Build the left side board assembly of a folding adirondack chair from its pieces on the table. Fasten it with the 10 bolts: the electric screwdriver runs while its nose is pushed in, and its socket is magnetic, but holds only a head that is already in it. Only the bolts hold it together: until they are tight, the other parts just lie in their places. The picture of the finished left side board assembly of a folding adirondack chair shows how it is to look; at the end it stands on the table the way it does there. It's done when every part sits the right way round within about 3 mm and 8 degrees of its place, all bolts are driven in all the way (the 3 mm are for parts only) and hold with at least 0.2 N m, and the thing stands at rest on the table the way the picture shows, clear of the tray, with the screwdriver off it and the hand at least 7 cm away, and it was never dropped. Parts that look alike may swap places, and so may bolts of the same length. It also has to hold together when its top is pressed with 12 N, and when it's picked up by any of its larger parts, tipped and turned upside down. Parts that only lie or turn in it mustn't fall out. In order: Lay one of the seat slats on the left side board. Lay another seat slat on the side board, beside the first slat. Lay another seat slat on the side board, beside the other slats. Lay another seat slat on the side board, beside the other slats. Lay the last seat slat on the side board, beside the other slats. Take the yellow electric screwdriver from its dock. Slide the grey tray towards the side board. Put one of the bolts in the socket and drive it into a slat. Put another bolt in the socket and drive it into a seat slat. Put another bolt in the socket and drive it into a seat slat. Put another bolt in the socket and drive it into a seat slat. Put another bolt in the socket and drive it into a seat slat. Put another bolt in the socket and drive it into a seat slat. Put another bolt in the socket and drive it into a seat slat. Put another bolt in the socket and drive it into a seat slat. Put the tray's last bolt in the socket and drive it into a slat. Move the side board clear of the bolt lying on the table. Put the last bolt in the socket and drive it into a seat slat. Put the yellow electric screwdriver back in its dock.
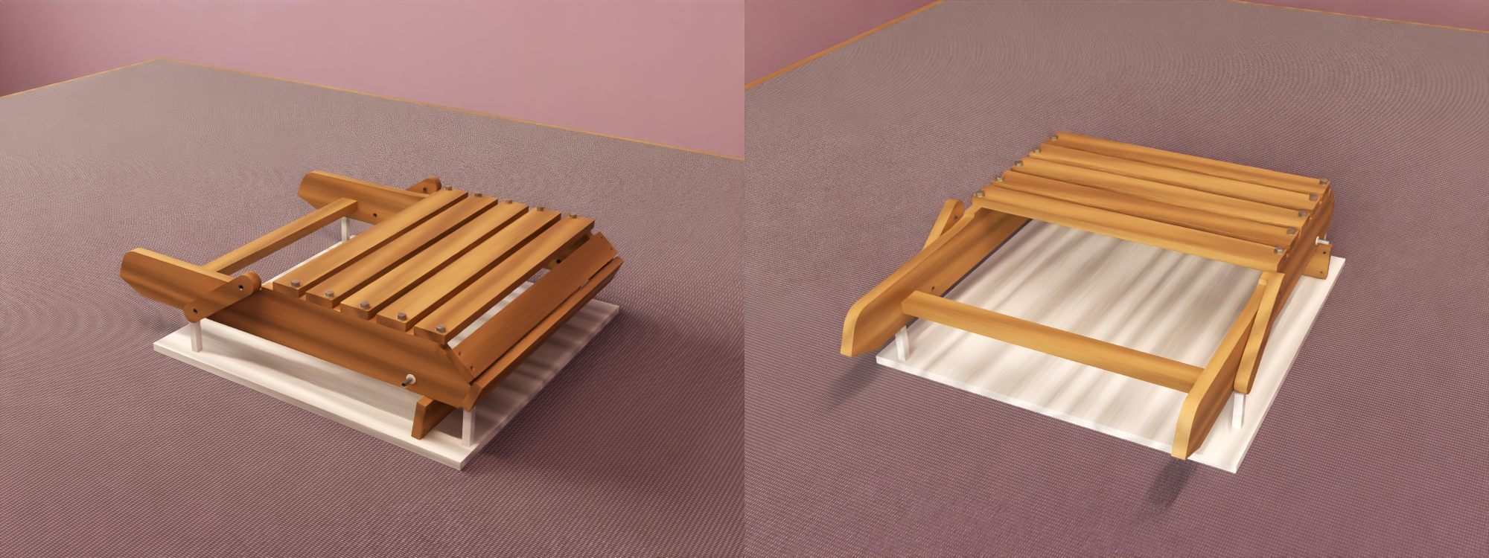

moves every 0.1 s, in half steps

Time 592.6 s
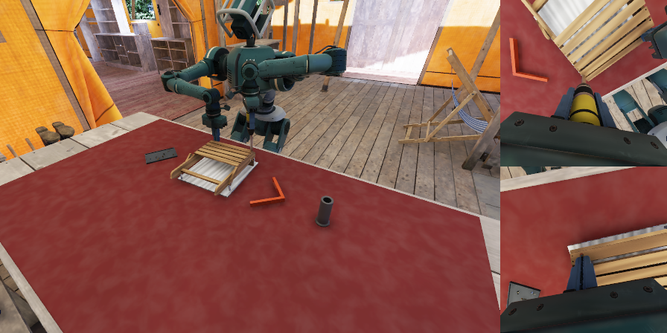C534 R461633494500600500588500452002e404574541 L504601467499600500481500598034e579542469

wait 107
R500500500
R502494501
R500486500
R498486493
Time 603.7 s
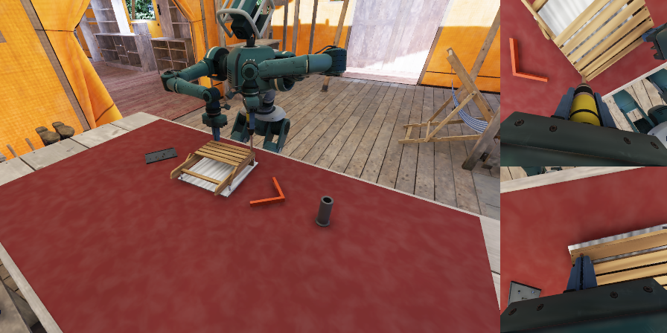C534 R461631494500600500588500452002e404573542 L504601467499600500481500598034e579542469

R495490488
R491496482
R488500480
R490504484
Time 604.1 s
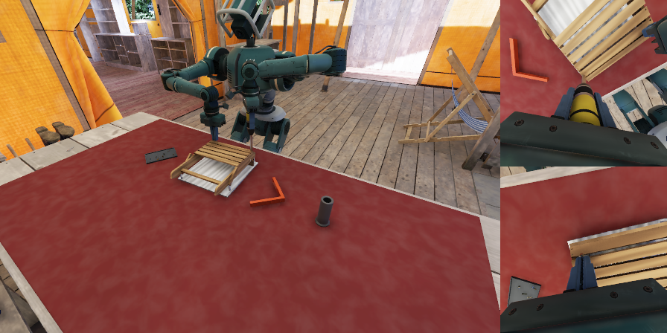C534 R459630491500600500588500452002e404572541 L504601467499600500481500598034e579542469

R495510490
R500512494
R500510497
R498508499
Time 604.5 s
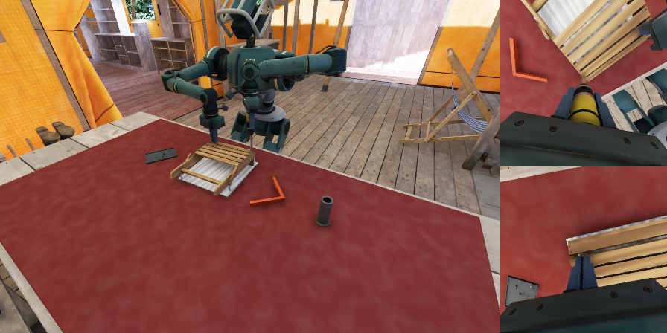C534 R459631490500600500588500452002e405573541 L504601467499600500481500598034e579542469

R498508499
hold
hold
hold
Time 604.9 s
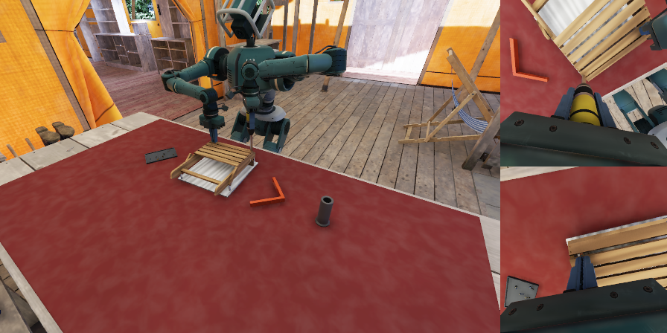C534 R459631490500600500588500452002e405573541 L504601467499600500481500598034e579542469

R498510499
hold
hold
hold
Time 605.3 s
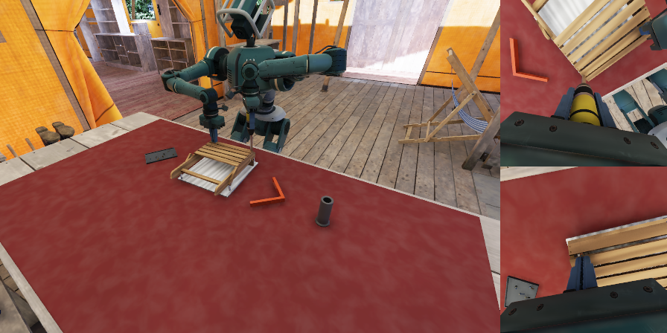C534 R459631490500600500588500452002e405573541 L504601467499600499481500598034e579542469

hold
hold
hold
hold
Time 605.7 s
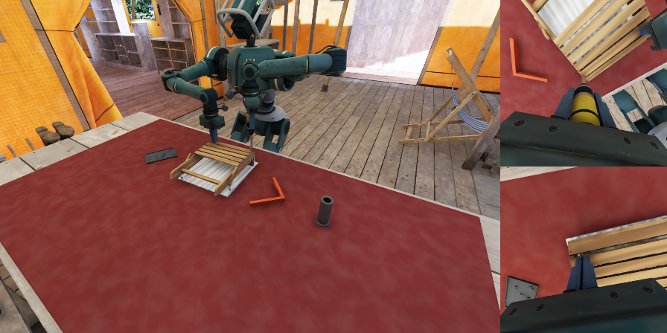C534 R459631490500600500588500452002e405573541 L504601467499600499481500598034e579542469

hold
hold
hold
hold
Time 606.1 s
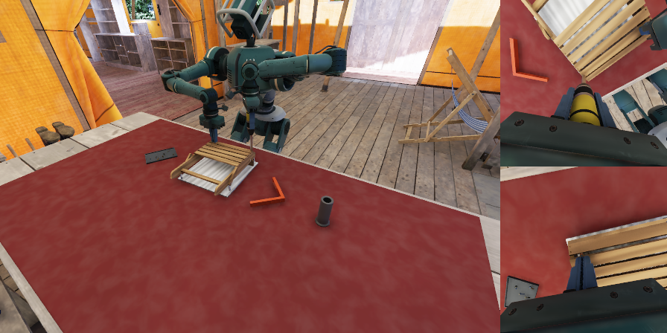C534 R459631490500600500588500452002e405573541 L504601467499600499481500598034e579542469

hold
hold
hold
hold
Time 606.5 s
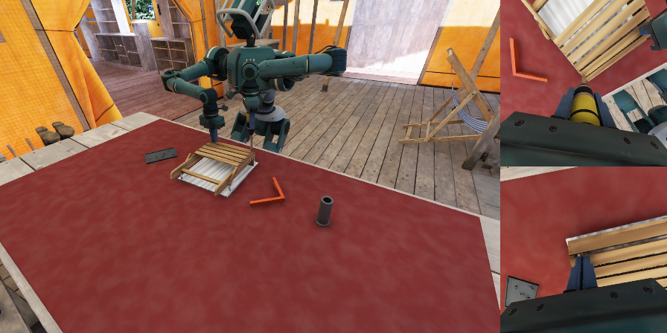C534 R459631490500600500588500452002e405573541 L504601467499600499481500598034e579542469

hold
hold
hold
hold
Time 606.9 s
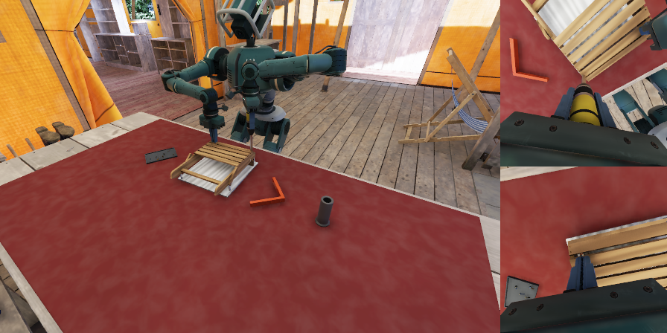C534 R459631490500600500588500452002e405573541 L504601467499600499481500598034e579542469

hold
hold
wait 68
R499510502
hold
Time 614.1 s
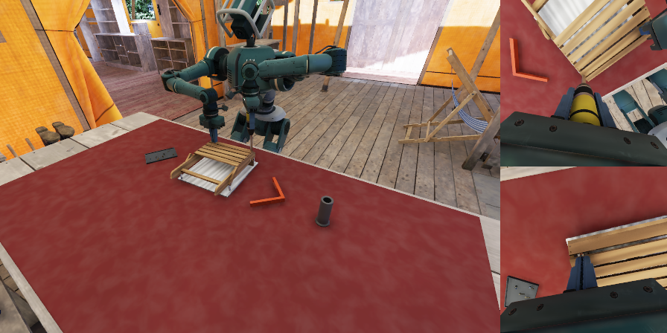C534 R459631490500600500588500452002e405573541 L504601467499600500481500598034e579542469

R500510503
hold
hold
hold
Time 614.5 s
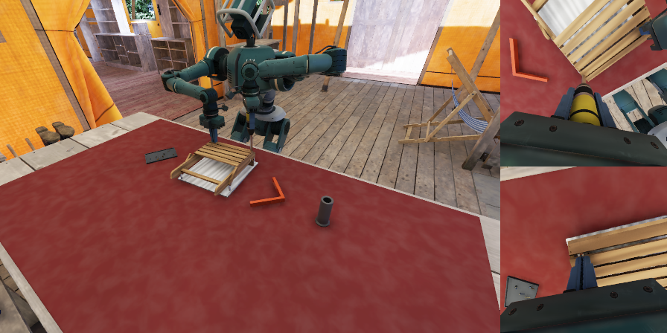C534 R459631490500600500588500452002e405573541 L504601467499600500481500598034e579542468

hold
hold
hold
hold
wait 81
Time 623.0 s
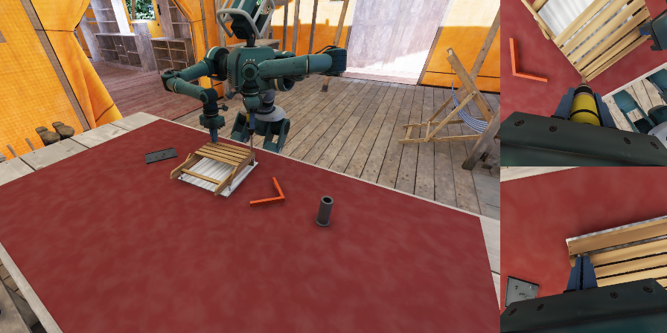C534 R459631490500600500588500452002e405573541 L504601467499600500481500598034e579542469

hold
hold
hold
hold
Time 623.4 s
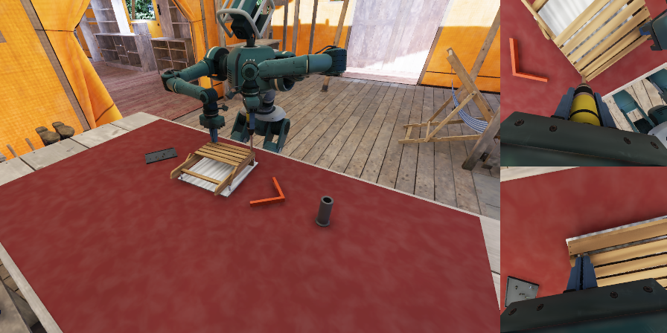C534 R459631490500600500588500452002e405573541 L504601467499600500481500598034e579542469

hold
hold
hold
hold
